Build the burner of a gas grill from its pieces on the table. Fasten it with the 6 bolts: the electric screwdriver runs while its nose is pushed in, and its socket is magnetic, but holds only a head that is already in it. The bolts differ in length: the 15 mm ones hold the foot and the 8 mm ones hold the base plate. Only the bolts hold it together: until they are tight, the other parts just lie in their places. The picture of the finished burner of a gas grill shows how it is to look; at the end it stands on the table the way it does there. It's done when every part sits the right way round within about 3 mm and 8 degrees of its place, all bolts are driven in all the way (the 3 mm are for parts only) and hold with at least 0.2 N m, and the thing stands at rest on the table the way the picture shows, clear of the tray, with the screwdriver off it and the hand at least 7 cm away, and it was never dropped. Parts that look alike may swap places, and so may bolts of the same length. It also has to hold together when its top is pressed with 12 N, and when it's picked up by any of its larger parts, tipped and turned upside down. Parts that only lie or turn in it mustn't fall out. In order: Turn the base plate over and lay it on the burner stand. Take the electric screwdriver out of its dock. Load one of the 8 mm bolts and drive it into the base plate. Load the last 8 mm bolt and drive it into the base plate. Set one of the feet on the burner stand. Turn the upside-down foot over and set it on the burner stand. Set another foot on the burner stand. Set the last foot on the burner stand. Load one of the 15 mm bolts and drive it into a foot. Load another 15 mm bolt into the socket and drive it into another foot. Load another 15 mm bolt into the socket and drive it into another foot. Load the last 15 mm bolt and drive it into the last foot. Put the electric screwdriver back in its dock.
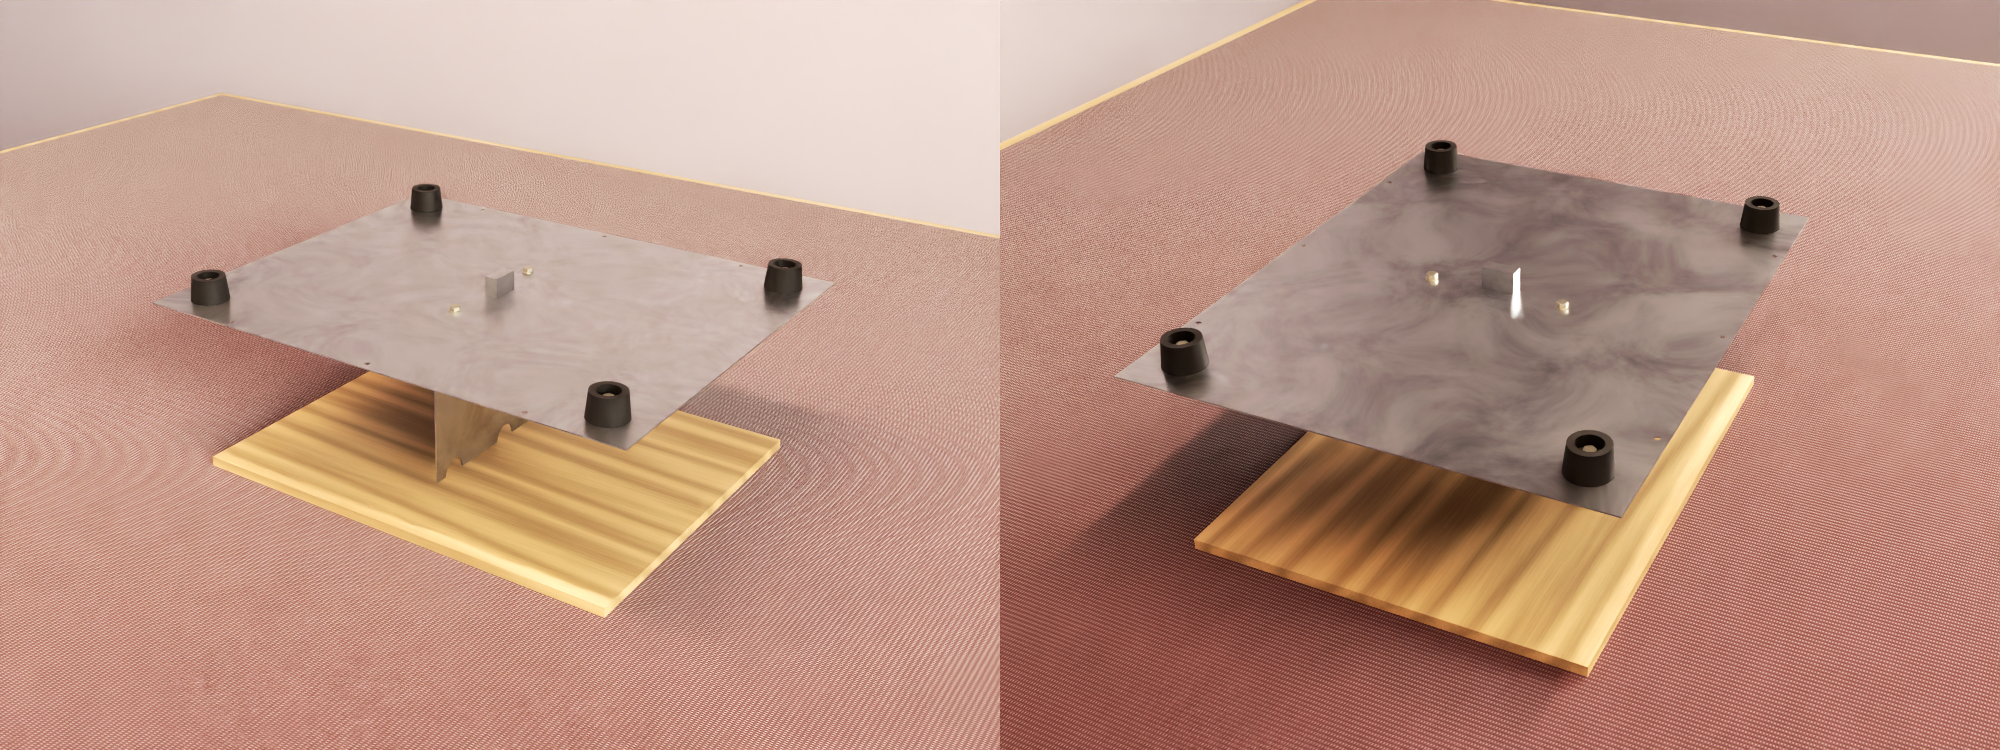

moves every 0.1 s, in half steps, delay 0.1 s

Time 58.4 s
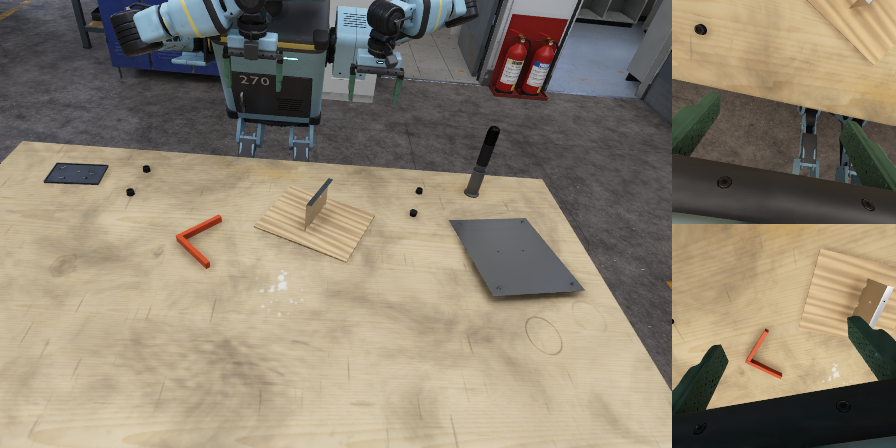C541 R463626519500600500600500502110e393602529 L540637541500600500400500498110e597585593

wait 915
R500490500e504502497 L500492500e494480508
R499474502 L500474500e487452518
R499458502498500499500e509476500 L499456502498500499500e482430523
R499448502e507462504 L499448502e483420521
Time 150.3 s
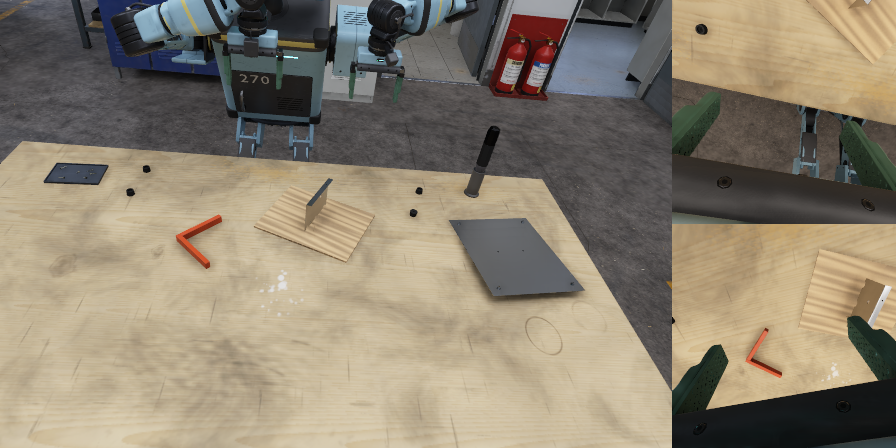C541 R463623519500600500600500502110e393601529 L540635540500600500400500498110e596580595

R502448501e505452507 L500448500e485420517
R500454500e503452508 L501454498e487426514
R501470498 L500468500e490442506
R499488497502500501500 L501486498502500501500e493464501
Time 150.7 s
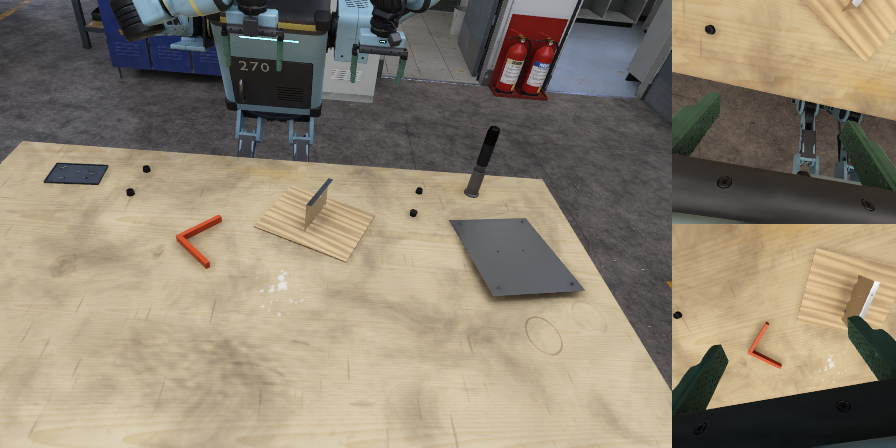C541 R463612519500600499600500502110e394592530 L540623541500600500400500498110e592564599

R499502497 L501500498
hold
hold
hold
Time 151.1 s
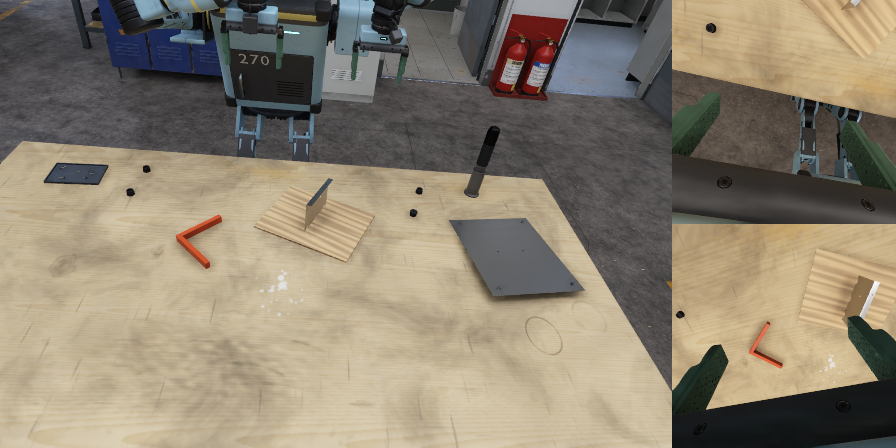C541 R463611519500600500600500502110e394590531 L540622540500600501400500498110e591559598

hold
hold
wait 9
B500501500
B500504500
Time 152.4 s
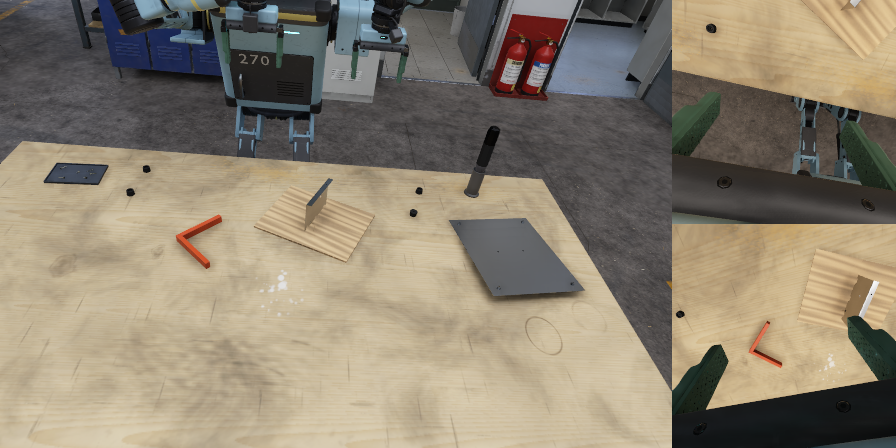C541 R463611519500600500600500502110e394589531 L540622541500600500400500498110e591560599

B501507500
B501509500
B502511500
B502514500
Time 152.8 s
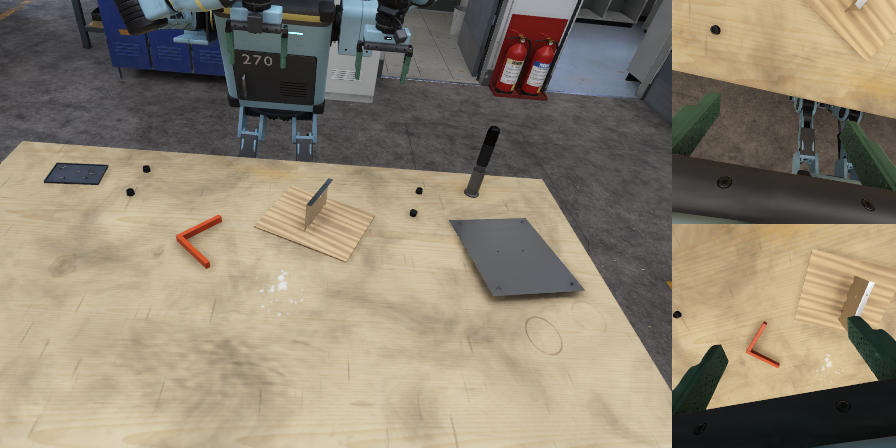C541 R466611519500600500600500502110e397589530 L544622540500600500400500498110e593559598

B502516500
B502519500
B502521500
B503523500
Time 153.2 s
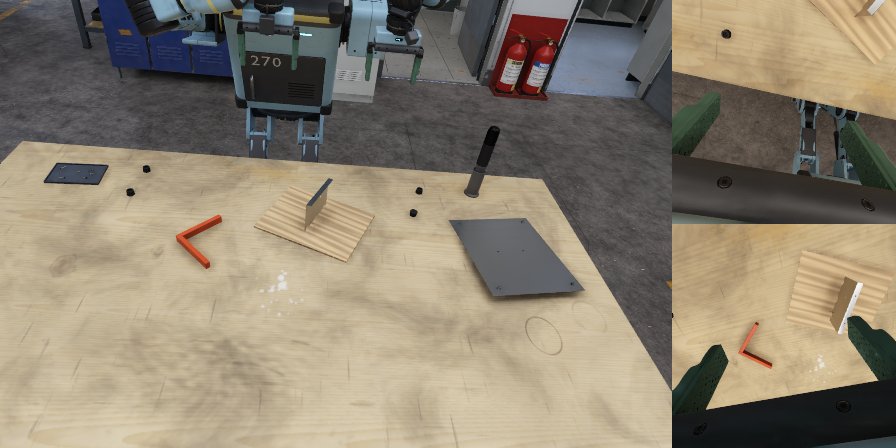C541 R473611518500600500600500502110e404589530 L551622539500600500400500498110e600559598

B503525501
B503527501
B503529500
B504530500
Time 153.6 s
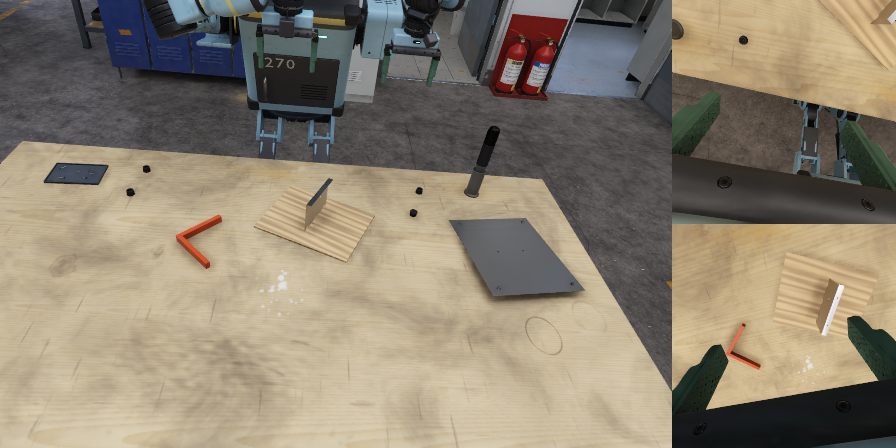C541 R485611517500600500600500502110e415589528 L562622538500600500400500498110e611559597

B504532500
B504534500
B504535500
B504536500
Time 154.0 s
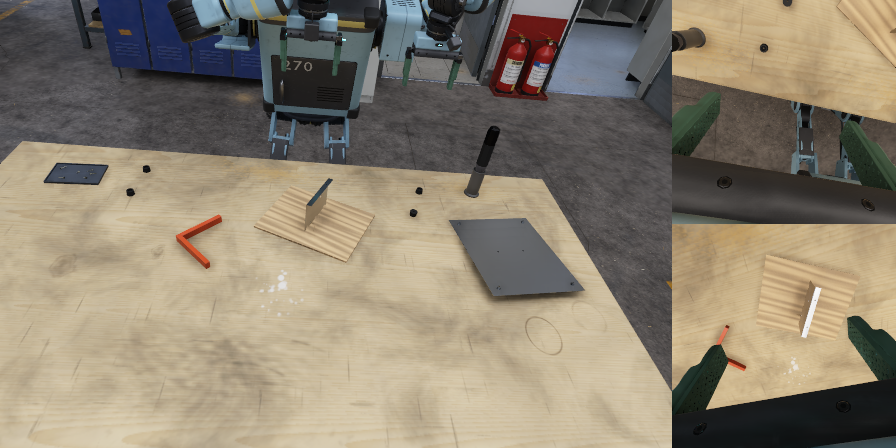C541 R501611515500600500600500502110e432589527 L578622537500600500400500498110e628559595

B505538500
B505539500
B505539501
B504539501
